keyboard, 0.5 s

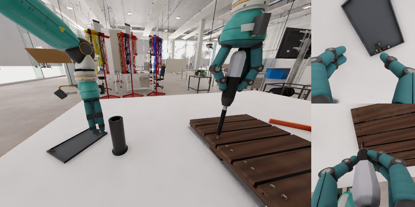R 192 46 268, 2 100 2, 100 -2 7, 18, tips 0 -18 144, 12 16 146, -12 18 146. L -205 192 316, 7 99 -12, -53 14 83, 70, tips 0 44 144, 12 -43 145, -12 -43 145. Base. Head -4 20. Camera 254, 0 34 94, 100 0 0

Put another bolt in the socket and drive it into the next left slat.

R> a1 f5 x15 thumb 0 -4 3 index 0 3 2 middle 0 3 1 L> x1
